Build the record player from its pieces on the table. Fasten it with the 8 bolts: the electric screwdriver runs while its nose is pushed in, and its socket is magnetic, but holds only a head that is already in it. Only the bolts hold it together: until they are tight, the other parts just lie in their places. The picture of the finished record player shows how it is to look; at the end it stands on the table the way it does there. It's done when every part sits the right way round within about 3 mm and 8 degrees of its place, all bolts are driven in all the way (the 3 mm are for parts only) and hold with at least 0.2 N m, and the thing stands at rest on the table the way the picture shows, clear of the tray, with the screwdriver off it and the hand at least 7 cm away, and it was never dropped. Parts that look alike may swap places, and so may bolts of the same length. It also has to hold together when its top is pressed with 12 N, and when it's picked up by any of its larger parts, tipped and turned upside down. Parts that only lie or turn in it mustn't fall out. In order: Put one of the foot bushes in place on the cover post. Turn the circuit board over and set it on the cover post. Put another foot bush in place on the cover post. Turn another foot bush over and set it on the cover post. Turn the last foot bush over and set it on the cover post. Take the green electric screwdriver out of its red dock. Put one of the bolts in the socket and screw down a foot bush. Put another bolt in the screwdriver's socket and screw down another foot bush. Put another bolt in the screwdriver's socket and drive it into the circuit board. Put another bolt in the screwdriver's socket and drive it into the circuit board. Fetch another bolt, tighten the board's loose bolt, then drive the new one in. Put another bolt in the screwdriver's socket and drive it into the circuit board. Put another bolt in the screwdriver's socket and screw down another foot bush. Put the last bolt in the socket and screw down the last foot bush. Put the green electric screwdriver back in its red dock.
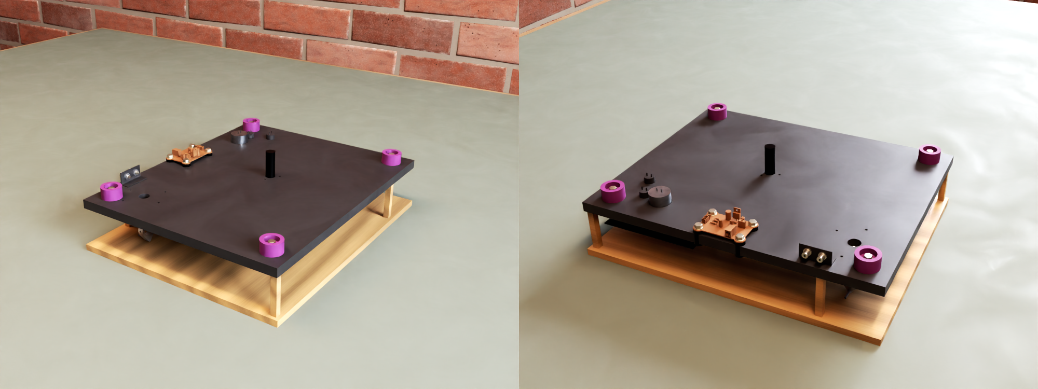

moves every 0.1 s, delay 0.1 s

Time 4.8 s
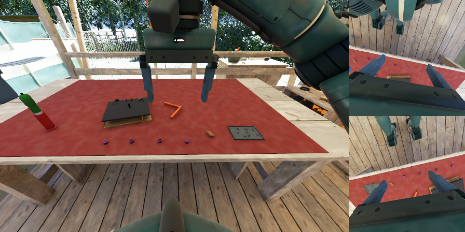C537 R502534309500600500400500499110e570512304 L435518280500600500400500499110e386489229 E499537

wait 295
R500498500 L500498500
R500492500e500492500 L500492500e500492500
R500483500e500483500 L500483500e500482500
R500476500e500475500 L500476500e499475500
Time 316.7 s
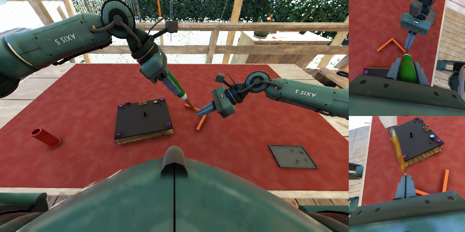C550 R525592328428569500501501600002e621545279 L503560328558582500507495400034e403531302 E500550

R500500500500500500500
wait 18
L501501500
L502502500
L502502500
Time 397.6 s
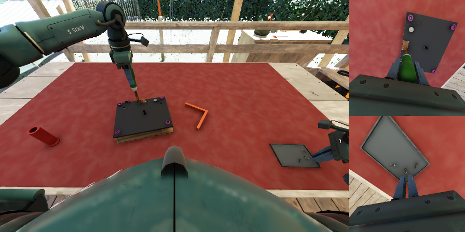C550 R637614290499600500555500584008e633531221 L454574361501600499517499401034e406526304 E500550

hold
L500507500
hold
L500507500
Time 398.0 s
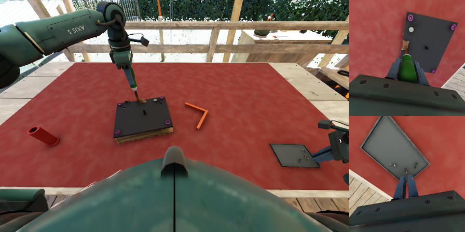C550 R637614290499600500555500584008e633531221 L454574361501600499517499401034e406527304 E500550

hold
L500508500
hold
hold
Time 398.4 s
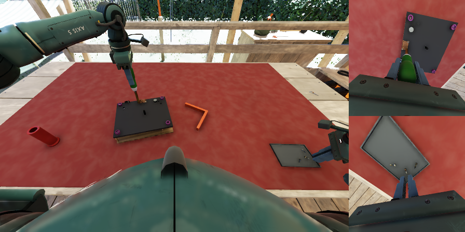C550 R637614290499600500555500584008e633531221 L454574361501600500517499401034e406527304 E500550

hold
hold
hold
hold
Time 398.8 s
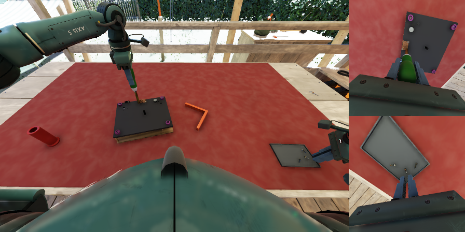C550 R637614290499600500555500584008e633531221 L454574361501600499517499401034e406527304 E500550

hold
hold
L500507500
hold
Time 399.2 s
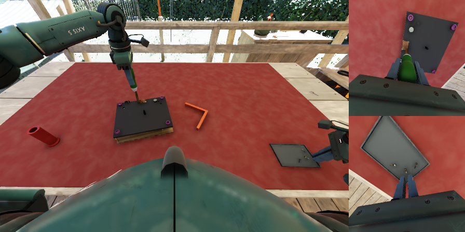C550 R637614290499600500555500584008e633531221 L454574361501600499517499401034e406527304 E500550

hold
L500507500
hold
L500506500
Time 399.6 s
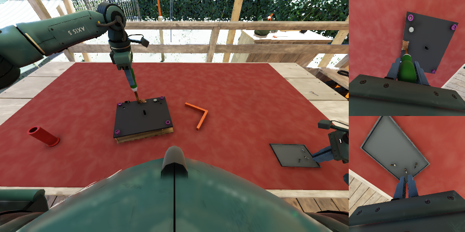C550 R637614290499600500555500584008e633531221 L454574361501600500517499402034e406527304 E500550

L500503500
L500499500499499500500
L500499500
L500500500500498500500
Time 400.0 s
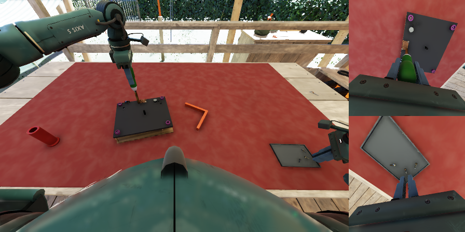C550 R637614290499600500555500584008e633531221 L455573361501600499518499402034e406526304 E500550

L500500500500496500500
L500499500500496500500
L500499500500501500500
L500499499500505500500
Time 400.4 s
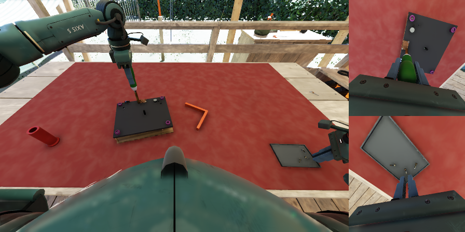C550 R637614290499600500555500584008e633531220 L455573361501600499521499402034e406526304 E500550

L499498500500502500500
L499498500500498500500
L500496500
L500494499500499500500
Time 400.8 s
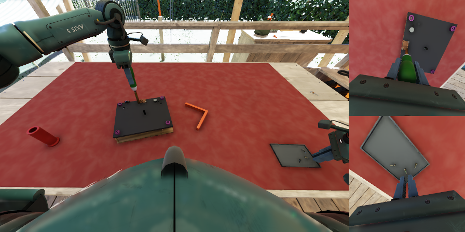C550 R637614290500600500555500584008e633531220 L454573361501600499520499402034e406526303 E500550

hold
hold
hold
hold
L500499500
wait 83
R500501500
R498504501
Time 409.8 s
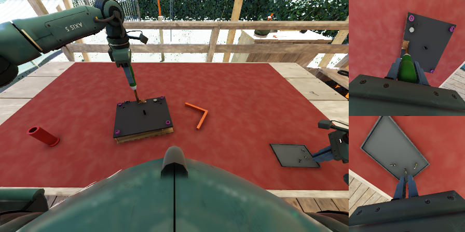C550 R637614290500600500555500584008e633531221 L454572361501600499521499402034e406526303 E500550

R495508502
R495510502
R498509502
R500507501
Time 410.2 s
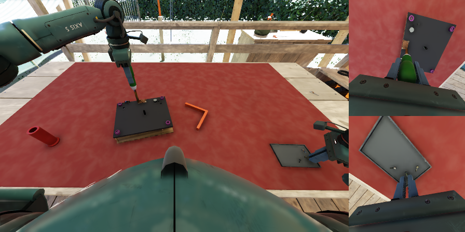C550 R636617291499600500555500584008e634532223 L454572361501600499521499402034e406526303 E500550

R500505501
hold
hold
R500501500500500500492
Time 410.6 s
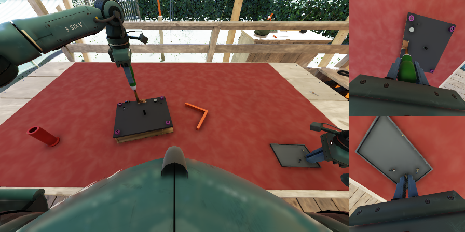C550 R636619291500600500555500584008e634532223 L454572361501600499521499402034e406526303 E500550

hold
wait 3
R500501499500500500500
hold
hold
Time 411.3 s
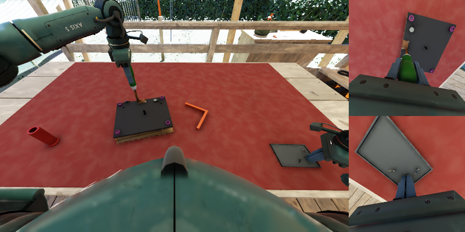C550 R636619291500600500555500584002e634532223 L454572361501600499521499402034e406526303 E500550

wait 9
R500496500 L501494499
R499489500 L503487498500500499500
R492483503500499502500 L510480493500501496500
R481480507500497504500 L520477484500502493500
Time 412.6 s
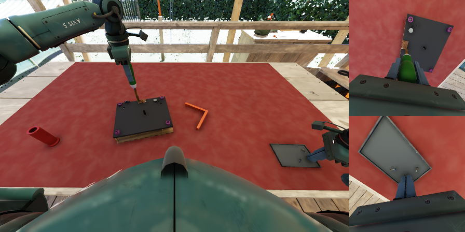C550 R634615291499600500555501584002e633532222 L456567359504600499520498402034e406524303 E500550

R468479511500495507500 L531477477500502489500
R458479514501494509500 L539479473501503485500
R453480516501493510500 L543482470501503483500
R452482516501493510500 L543484469500503483500
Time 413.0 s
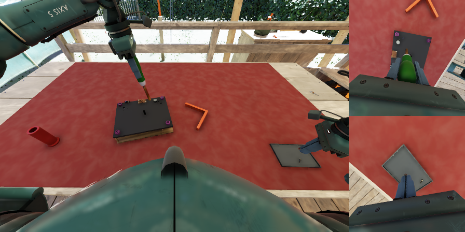C550 R618606297487599500547506588002e634533225 L471559349523597500516496401034e403524301 E500550

R452484515501493510500 L545485468500504483500
R451485514501493510500 L546486468501504482500
R451486515502493510500 L544489470501503483500e497505499
R451487515502493511500 L541493472501503484500
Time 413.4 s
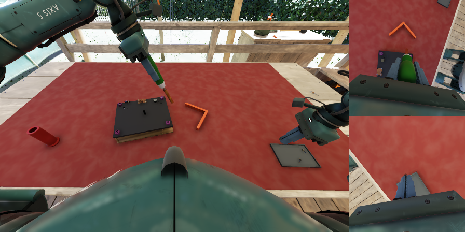C550 R598599304474596500536510593002e635536233 L490553335546589499509494401034e402526301 E500550

R451489516502493511500 L534499477501502487500
R452489517503494511500 L524504486501501492500
R452489517503494510500 L516508494500501495500
R452489515503493510500 L512511497
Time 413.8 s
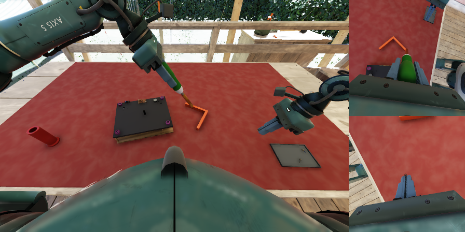C550 R577594311459591500525511596002e634540244 L501554328557582499506494400034e403529302 E500550

R451490515504493511500e495506529 L507509499
R451491515504494511500
R451493516504494511500 L501500500
R451495516504494511500 L500500500
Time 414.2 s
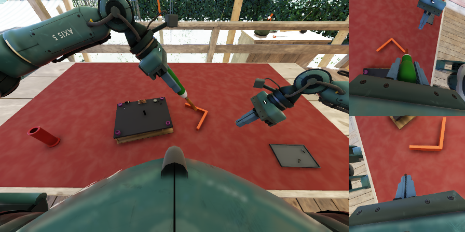C550 R556592317445584500514509599002e631544257 L503557328558582499506494400034e403531303 E500550

R449495517505494511500e487509534
R449495517505495510500
R453496516505495510500
R458497513504496509500
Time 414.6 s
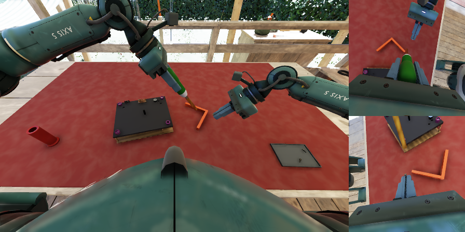C550 R535589324433575500505504600002e625547272 L503556328558582499506494400034e404531303 E500550

R468499509503497507500
R478499507503498505500
R488500505502499503500
R495500502
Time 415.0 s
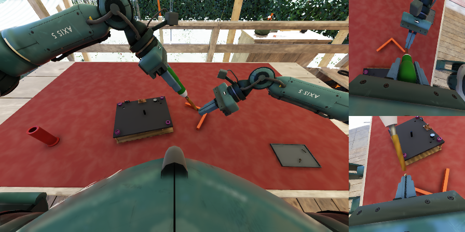C550 R524588328428569500501500600002e621550278 L503556328558582499506494400034e404531303 E500550

hold
hold
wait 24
L501501501
L502502501
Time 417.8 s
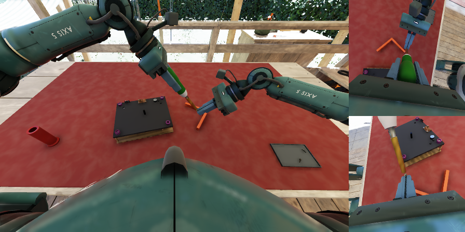C550 R524588328428569501501500600002e621551278 L503556328558582499506494400034e404531303 E500550

L502503501
L501502501
L501502500
L501501500
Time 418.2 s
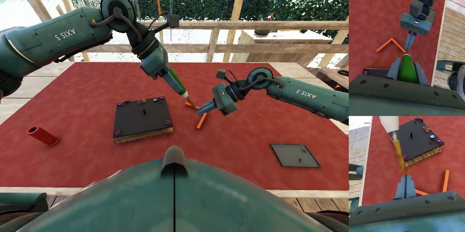C550 R524588328428569501501500600002e621551278 L504558329558582499506494400034e404531303 E500550

L501502500
L501502500
hold
hold
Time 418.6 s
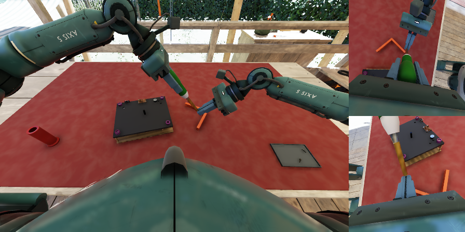C550 R524589328428569501501500600002e621551278 L505559329558582499506494400034e404532303 E500550

hold
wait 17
L501500500499499500500
L501501500497495500500
L501501500493490500500
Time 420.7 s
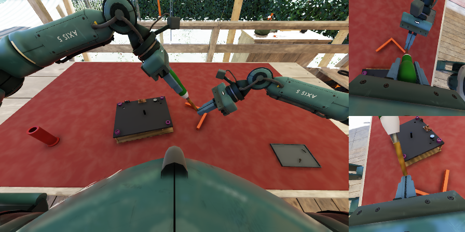C550 R524589328428570501501500600002e621551278 L505558329558582498509492401034e404531303 E500550

L501501500489484500500
L501501500485479500500
L501500500483476500500
L501500500482474500500
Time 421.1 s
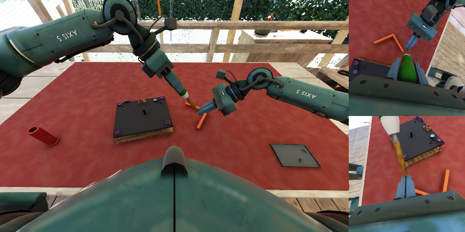C550 R524589328428570500501500600001e621551278 L504559329558582498536473411034e404530303 E500550

L501500500482474500500
L501501500482474500500e499492499
L501501500482474500500
L501501500482474500500
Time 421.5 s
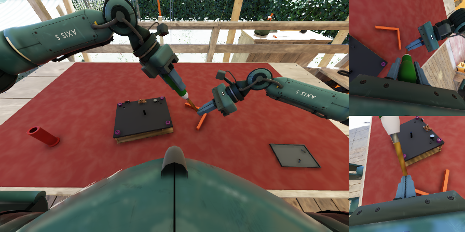C550 R525590328428570501501500600001e621551278 L504560329558581499564453440034e404529302 E500550

R499499500 L501501500482474500500
L502501500485478500500
L502500500494491500500
L501500500502503500500
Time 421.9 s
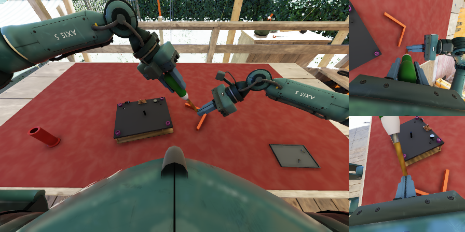C550 R525590328428570501501500600002e621551278 L504560329558582499577445469034e404527302 E500550

hold
hold
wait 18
L502501500501501500500
L502501500504505500500
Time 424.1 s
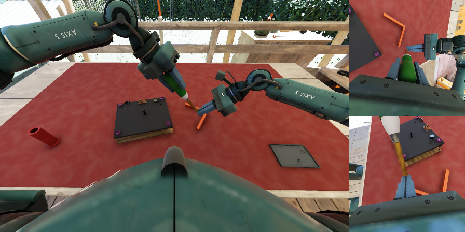C550 R524590328428570501501500600002e621551278 L504560329558582499576446464034e404527302 E500550

L502500500507510499500
L502500500512516499500
L502500500516522499500
L502501499519526499500
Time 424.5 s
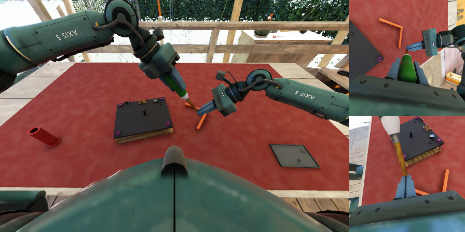C550 R525590328428570501501500600002e621551278 L504560329558582499565453441034e404529303 E500550

L502501499520528499500
L501501499520529499500
L501500500520529499500
L501500499520529499500
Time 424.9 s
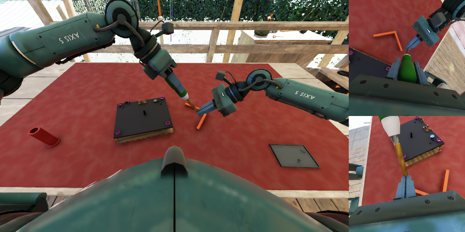C550 R524590328428569501501500600001e621551278 L505560329558582498533475409034e404532303 E500550

L501499499520528499500
L501499499520528499500e501502500
L501500499518526499500
L500500500509513499500
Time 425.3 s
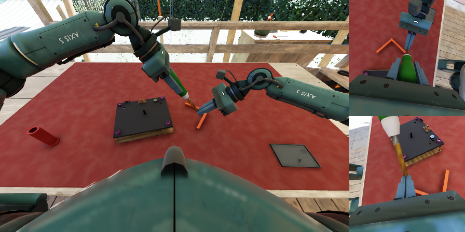C550 R524588328428569500501500600002e621550278 L505558328558582498494502400034e405531303 E500550

L500499500499499500500
L500500500496494500500
hold
hold
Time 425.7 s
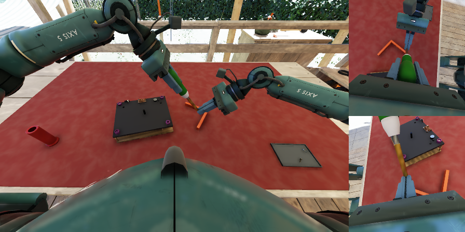C550 R524588328428569500501500600002e621550278 L505558329558582499496501400034e405531303 E500550

hold
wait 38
R500500500500500500515
R500500500500500500507
hold
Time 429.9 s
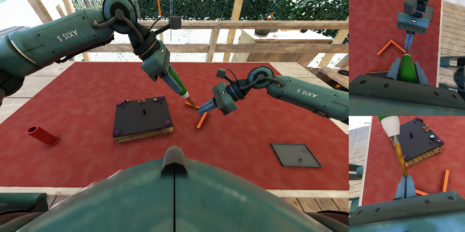C550 R524588328428569501501500600011e621550278 L505558329558582499497501400034e405531303 E500550

hold
hold
hold
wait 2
R503499500
